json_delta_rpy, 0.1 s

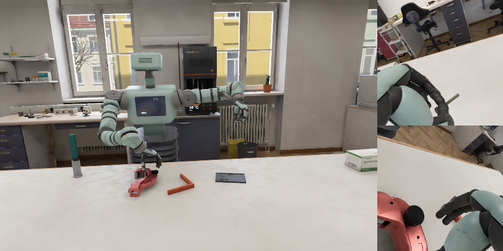R 495 29 83, 1 0 -100, -50 87 0, 56, tips 13 5 104, 18 73 105, 3 74 105. L 506 455 289, 25 -29 -92, -87 -48 -8, 0, tips 15 -34 90, 16 -46 91, 6 -37 57. Base. Camera 1520 168 515, -97 5 -22, 6 100 -3

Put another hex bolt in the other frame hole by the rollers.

{"left": {"position": {"x": -4.4, "y": 0.7, "z": -5.8}, "rotation": {"roll": 2.7, "pitch": -1.0, "yaw": -2.2}}}
